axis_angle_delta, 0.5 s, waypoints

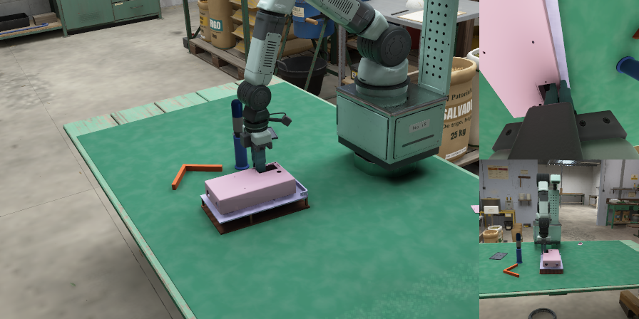R 417 -59 93, -1 -1 -100, -8 -100 1, 8. Camera 1069 1182 854, -38 -80 -46, -88 46 -8

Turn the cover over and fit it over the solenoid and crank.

position: -0.1 -0.2 -0.8; rotation: -0.99 0.04 -0.09 0.2; gripper: 0.0
